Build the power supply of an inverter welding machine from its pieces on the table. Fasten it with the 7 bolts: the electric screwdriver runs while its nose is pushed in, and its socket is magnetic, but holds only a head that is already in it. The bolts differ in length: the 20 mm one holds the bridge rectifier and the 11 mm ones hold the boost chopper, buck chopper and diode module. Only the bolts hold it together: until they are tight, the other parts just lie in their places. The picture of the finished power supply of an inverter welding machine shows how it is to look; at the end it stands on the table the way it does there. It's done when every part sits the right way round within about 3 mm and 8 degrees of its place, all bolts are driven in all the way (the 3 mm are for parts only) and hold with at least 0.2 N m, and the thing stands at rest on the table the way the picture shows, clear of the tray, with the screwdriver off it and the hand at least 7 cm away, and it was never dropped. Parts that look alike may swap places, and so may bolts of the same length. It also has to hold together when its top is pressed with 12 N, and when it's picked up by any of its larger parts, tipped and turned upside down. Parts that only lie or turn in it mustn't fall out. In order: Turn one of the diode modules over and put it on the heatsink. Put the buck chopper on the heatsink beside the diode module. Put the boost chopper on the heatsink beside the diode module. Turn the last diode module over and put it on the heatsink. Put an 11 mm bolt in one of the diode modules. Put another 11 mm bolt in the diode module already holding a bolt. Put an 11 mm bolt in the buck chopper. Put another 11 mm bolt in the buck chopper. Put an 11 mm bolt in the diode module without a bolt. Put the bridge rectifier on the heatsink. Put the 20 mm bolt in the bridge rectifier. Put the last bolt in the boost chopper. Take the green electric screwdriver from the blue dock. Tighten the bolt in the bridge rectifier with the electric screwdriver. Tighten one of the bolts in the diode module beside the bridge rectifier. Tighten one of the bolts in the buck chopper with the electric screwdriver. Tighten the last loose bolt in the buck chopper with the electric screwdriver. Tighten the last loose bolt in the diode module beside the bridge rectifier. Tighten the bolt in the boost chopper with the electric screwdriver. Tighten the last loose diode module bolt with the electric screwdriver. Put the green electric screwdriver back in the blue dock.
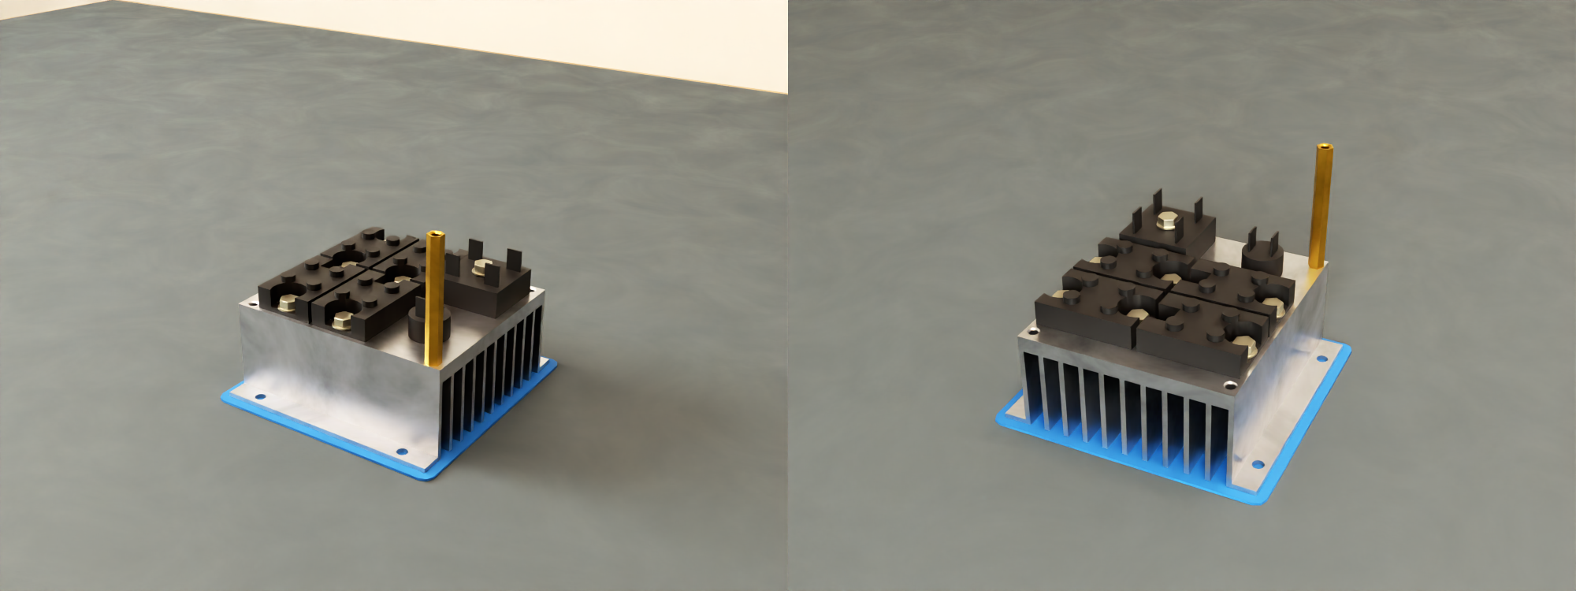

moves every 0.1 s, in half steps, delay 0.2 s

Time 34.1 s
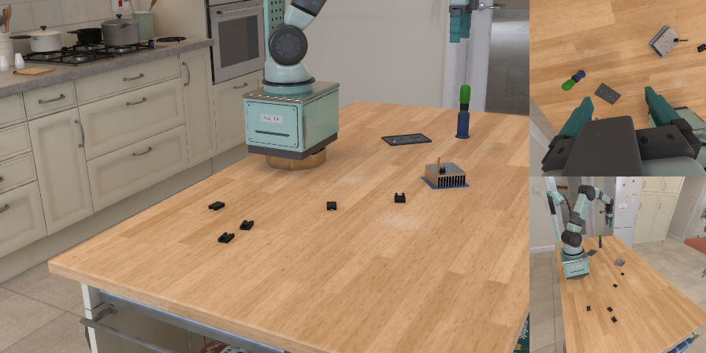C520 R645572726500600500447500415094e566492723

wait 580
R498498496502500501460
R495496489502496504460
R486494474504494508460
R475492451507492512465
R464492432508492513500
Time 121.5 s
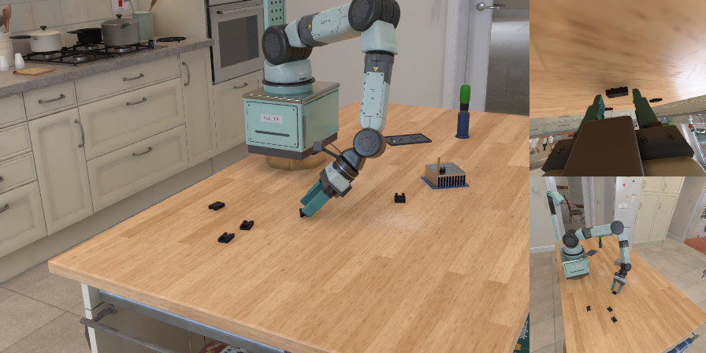C520 R520659618430571499502500400052e568543651

hold
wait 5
R500500500502500501460
R500500500502500501460
R500500500500500500460
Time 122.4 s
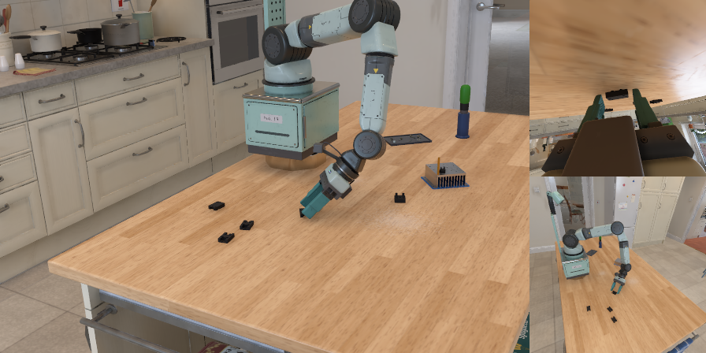C520 R520660617430571499502500400052e568544651

R500500500500500500460
R500500500500500500490
R500500500500500500490
R500500500500500500490
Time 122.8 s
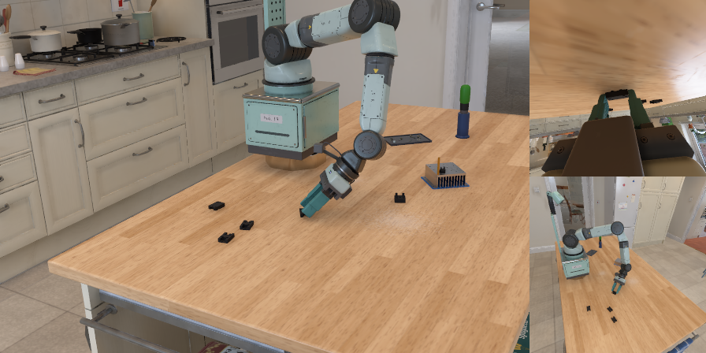C520 R520660617429571499502501400037e568544651

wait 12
R500496500499500494500
R498492499501500488500
R498488499500500478500
R500488500501500470500
R499488502502500465500
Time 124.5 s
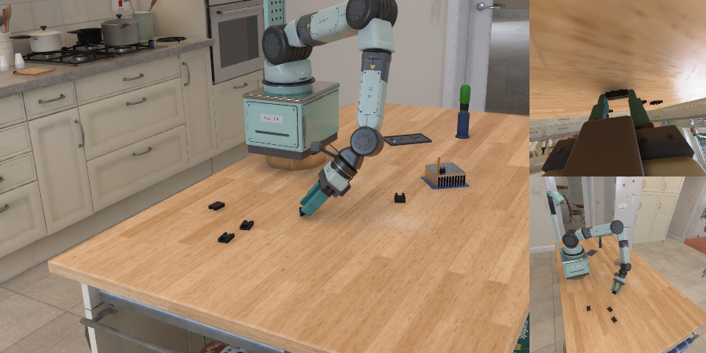C520 R520659617434575499502500400037e566541650

R497490501502500462500
R499492502502500462500
R500494500502502462500
R498496499502502462500
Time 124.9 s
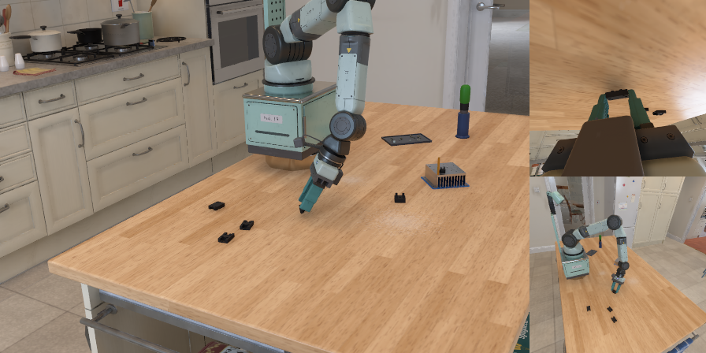C520 R520656618458591500502500400037e549527647

R497498501502500462500
R497498501500500461500
R498498499501500460500
R500500500503500461500
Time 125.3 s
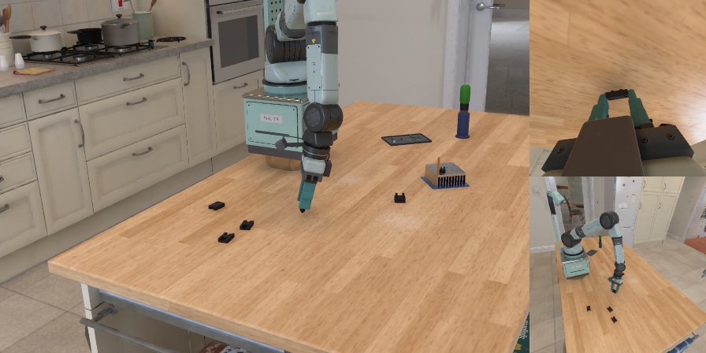C520 R519656618484599500502500400037e525521644

R500500500502500462500
R500502500502500462500
R499502502502500462500
R499502502502500462500
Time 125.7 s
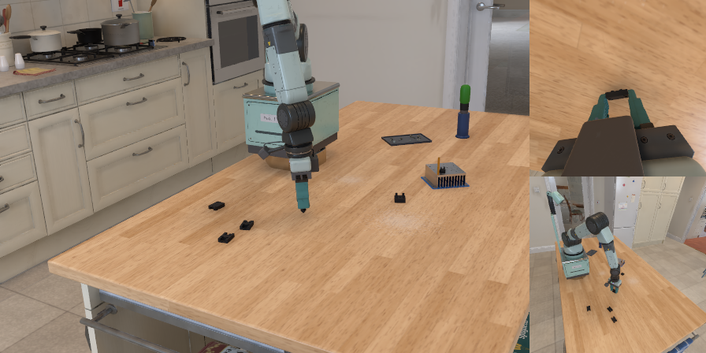C520 R519656618508600500502500400037e503521644

R500504500502500462500
R501506498502500462500
R500506500502500462500
R498508499500502461500
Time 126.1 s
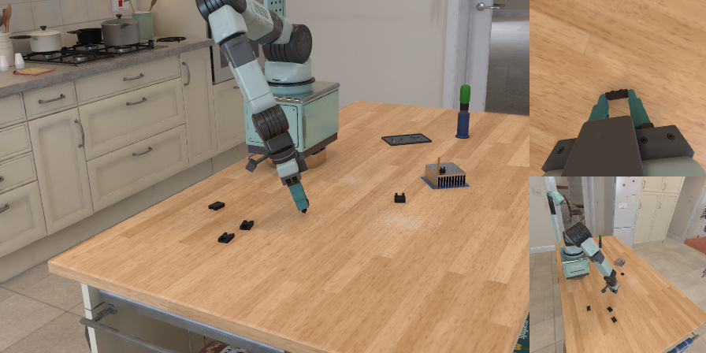C520 R519657618538592501502501400037e466535651

R498510499500502461500
R500510500502500462500
R500510500501500467500
R500512500500500478500
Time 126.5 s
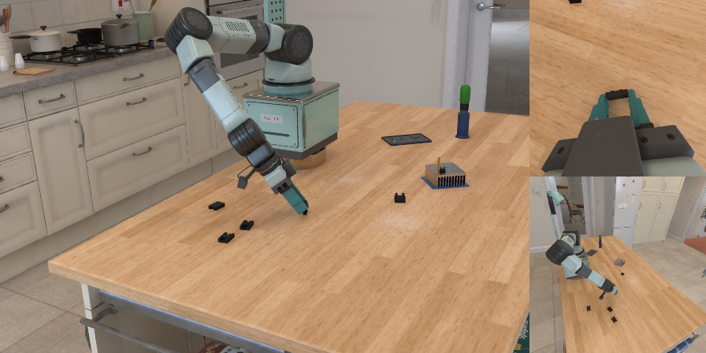C520 R519658617559580501502500400037e450550659

R500512500501500488500
R502508501501500496500
hold
R501504503500500500500
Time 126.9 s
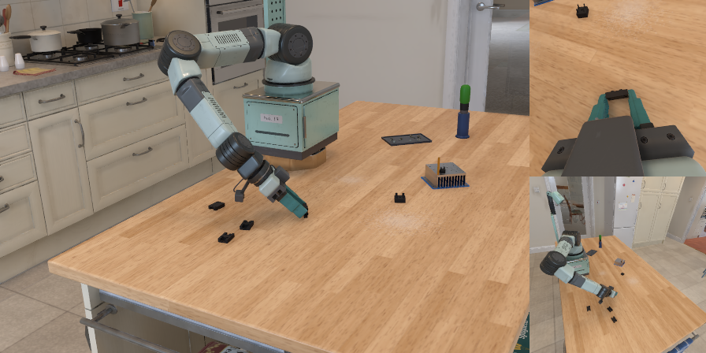C520 R519660617571571501502500400037e441565666

hold
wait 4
R501500503
hold
R502498501
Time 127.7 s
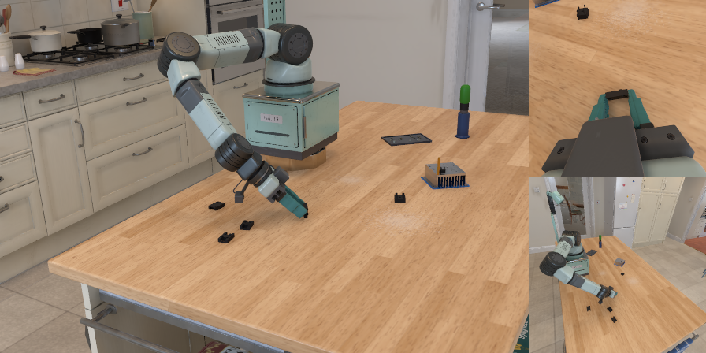C520 R519660617571570501502500400037e441566667

hold
hold
hold
hold
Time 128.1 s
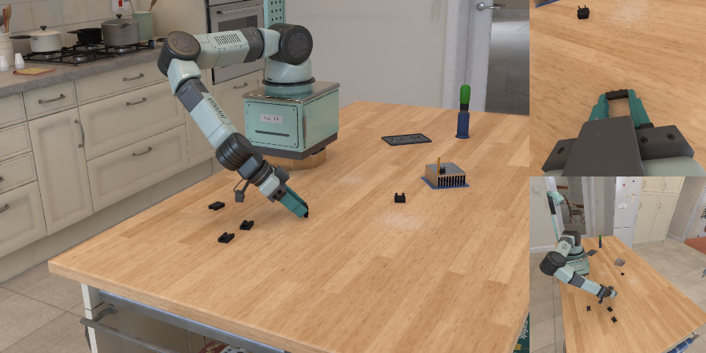C520 R519660618571571501502500400037e441565667

hold
R498502499
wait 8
R500498500
hold
hold
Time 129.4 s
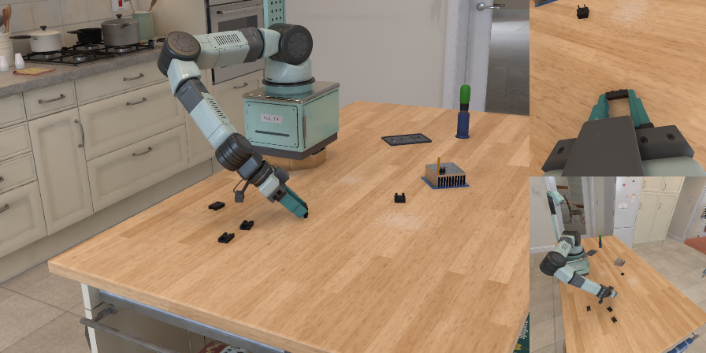C520 R519660618571571501502500400037e441566667

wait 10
R500500500500500500515
hold
hold
hold
hold
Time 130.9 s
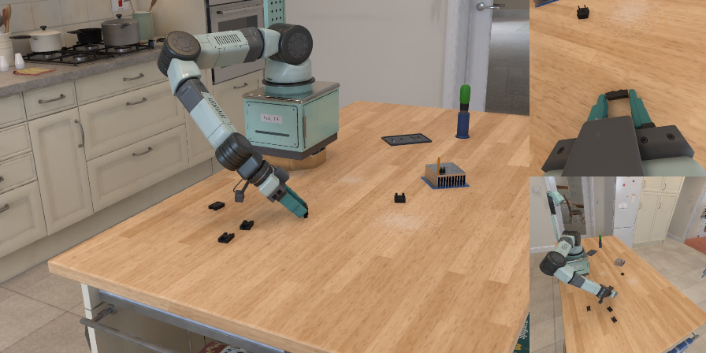C520 R519660618571571501502500400047e441565667

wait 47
R500500500499500504500
R500498500499500512500
R500496500500500522500
R503494499500500529500
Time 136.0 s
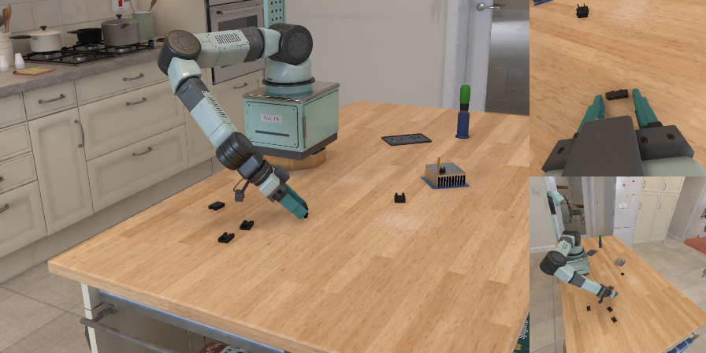C520 R519660618569572501502500400052e441565667

R503494499500500536500
R502496501498500538500
R503496499498500538500
R504496501500500536500
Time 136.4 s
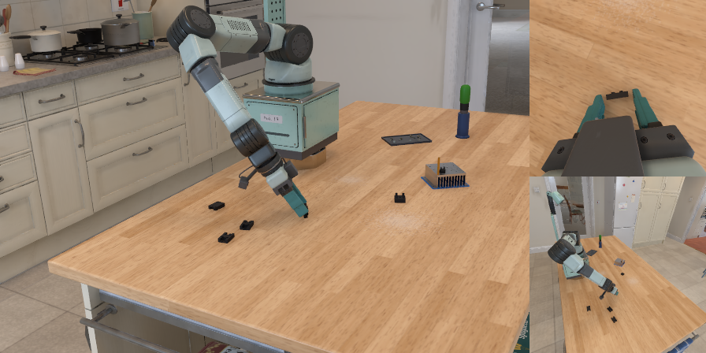C520 R519659618551586501502500400052e452549658

R504496501500500536500
R503498502498500538500
R502498501498500538500
R503498499500500536500
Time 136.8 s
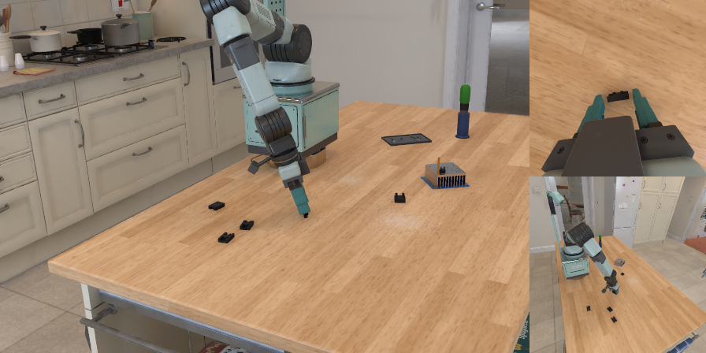C520 R520658618524597500501500400052e483528645

R504498498500500536500
R506500499498500538500
R504502501498500538500
R503502499498500538500
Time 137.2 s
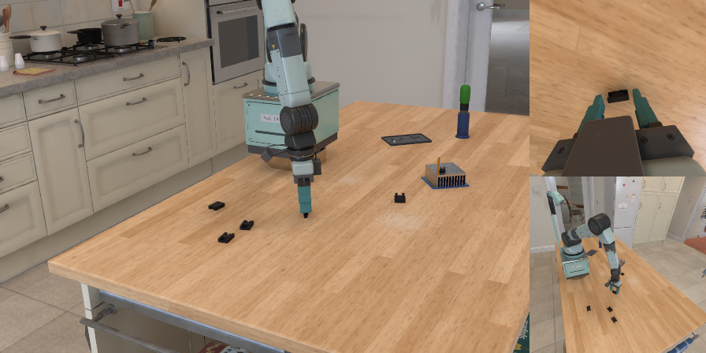C520 R521658618497600500501500400052e514522642

R503502499498500538500
R503502499500500539500
R502502501501500537500
R503502499500500536500
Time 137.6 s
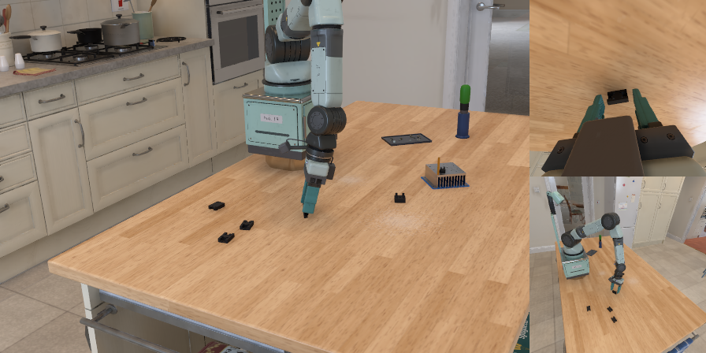C520 R521658617470595500501500400052e541525645

R502504501498500538500
R502506501498500538500
R502506501498500535500
R503506499499500533500
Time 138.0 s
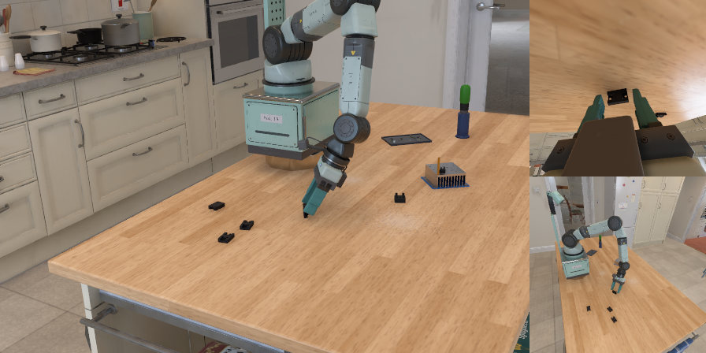C520 R522659617446584499501500400052e560534649

R503506499499500526500
R502506501499500519500
R502504501499500512500
hold
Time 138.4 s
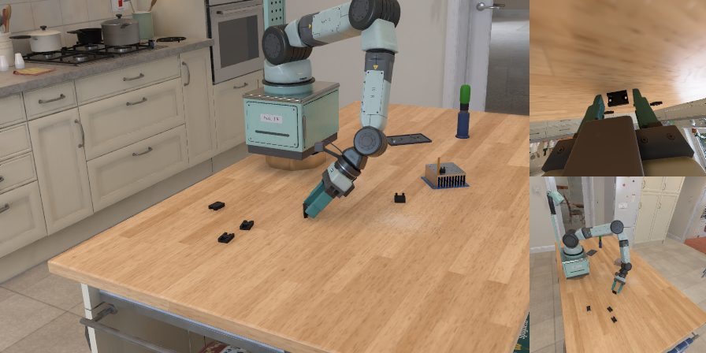C520 R522660617432573499501500400052e568542651

hold
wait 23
R500500500500500500460
R500500500500500500460
R500500500500500500460
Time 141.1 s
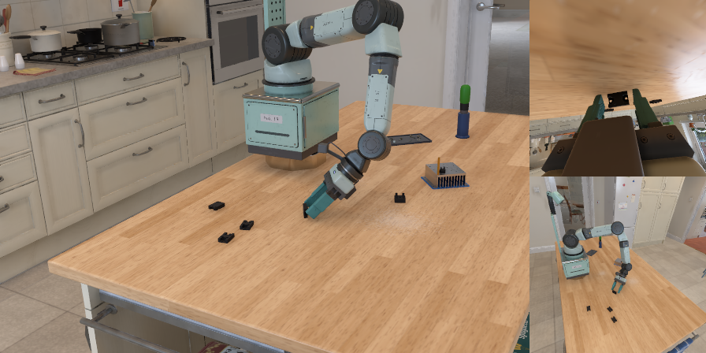C520 R523660617429571499501500400052e571545652

R500500500500500500460
R500500500500500500490
R500500500500500500490
R500500500500500500490
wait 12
R500496500501498496500
R502492501501498491500
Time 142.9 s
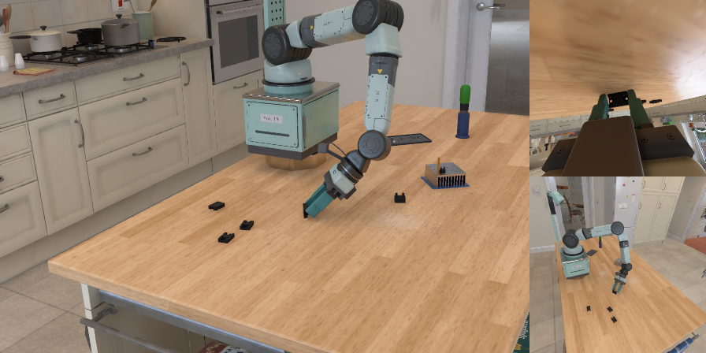C520 R523660617429571499501500400037e571545652

R505488503501494484500
R512488508501490474500
R518490510503488468500
R519490511504488466500
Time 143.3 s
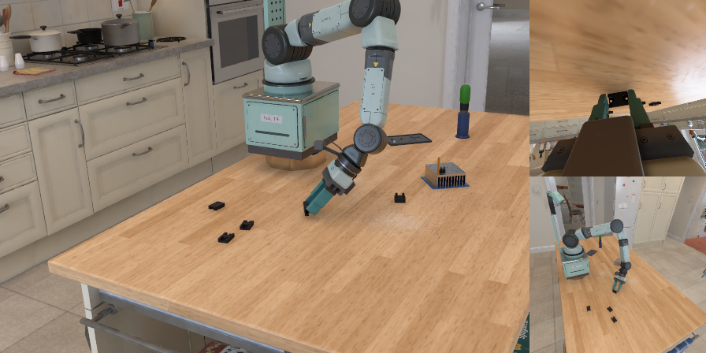C520 R524658618438579496505500400037e567537653

R521492512505486465500
R521494515505486465500
R524496514506488466500
R527496514508488467500
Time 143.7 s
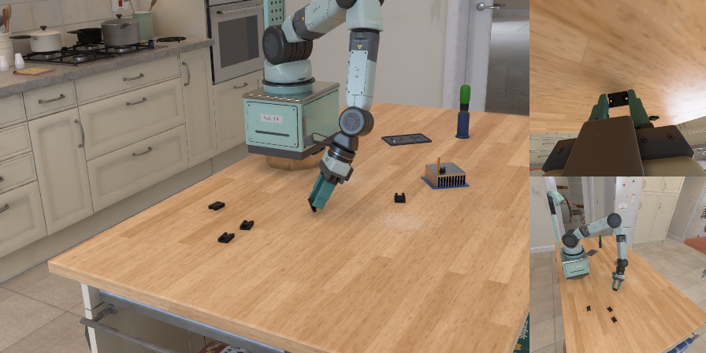C520 R528656621461592494515500401037e557526651

R529496515508486467500
R529496515509486465500
R529496515509486465500
R527496514511488466500
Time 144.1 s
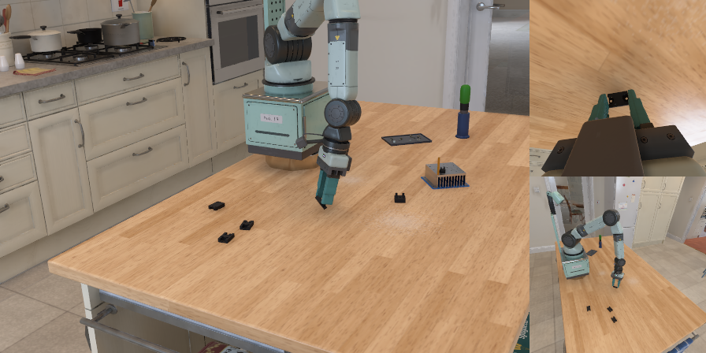C520 R534656624485599496525500403037e539519648

R527500514511488466500
R527502514513488467500
R527502514513486467500
R527500514513486467500
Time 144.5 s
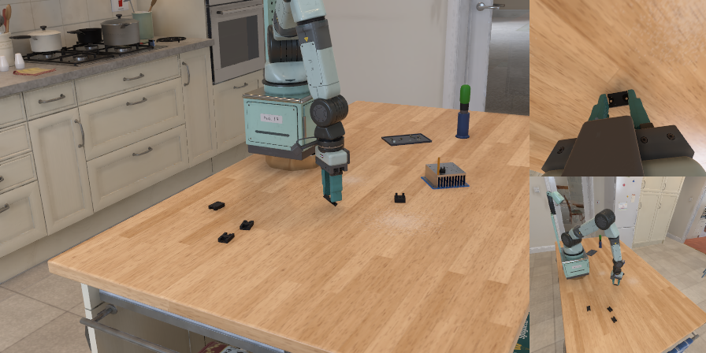C520 R540655626506600502533500406037e521519644

R526502515514486469500
R526504515517488468500
R525506512517488468500
R524506511517488468500
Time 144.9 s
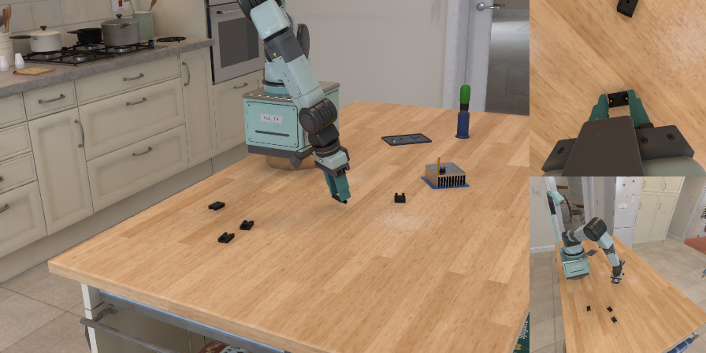C520 R545656629528595513543500410037e496528641

R522506510516486470500
R520508509518486471500
R519510508519488472500
R513514506518488474500
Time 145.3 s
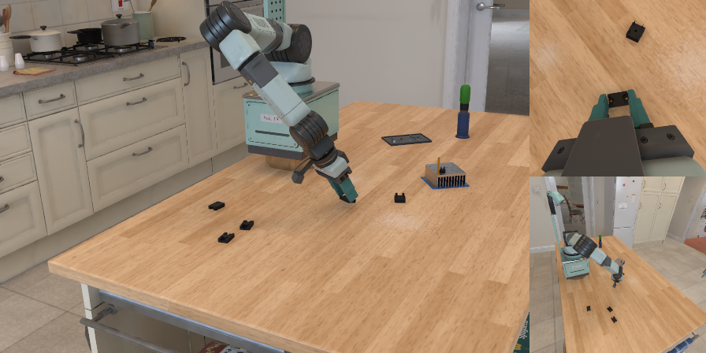C520 R550657632546584528551500414037e475546642

R508514503514492480500
R503512502508496488500
R502508501503498495500
R500506500
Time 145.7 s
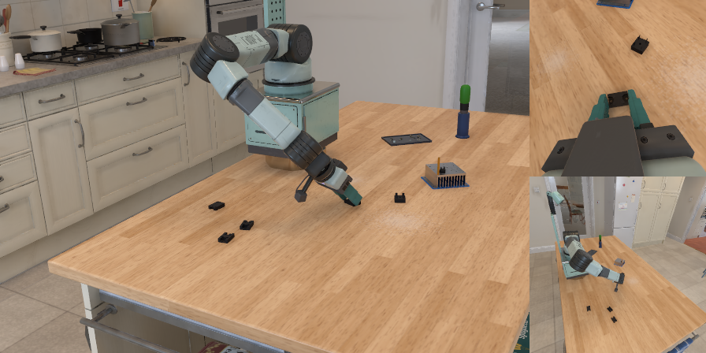C520 R553660633558571541558500418037e466566643

hold
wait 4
R500504500499500502515
hold
hold
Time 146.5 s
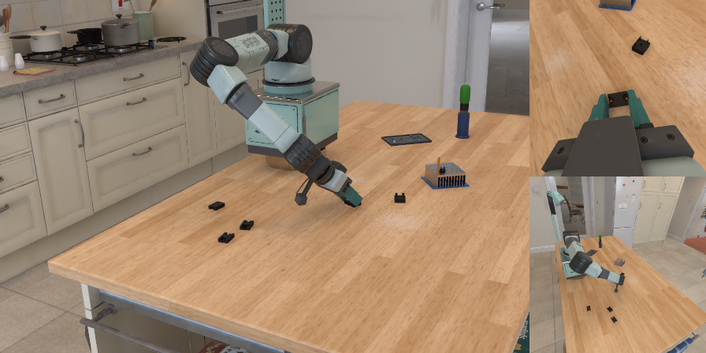C520 R553660633558570542558500419037e466567644

hold
hold
hold
hold
hold
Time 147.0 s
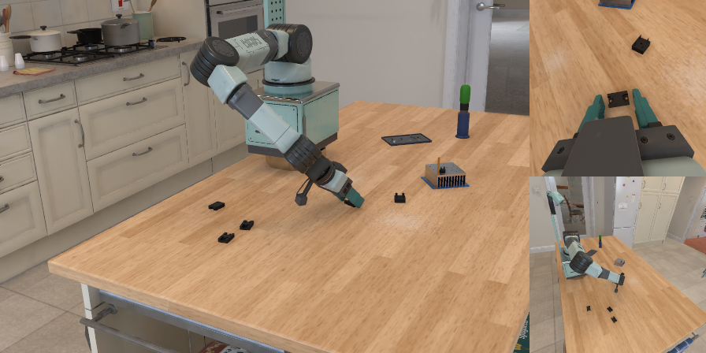C520 R553660633557571541558500419052e467567643

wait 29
R500500500498500503500
R500498500492500509500
R500498500486500517500
R498498499482500526500
R498500499479500531500
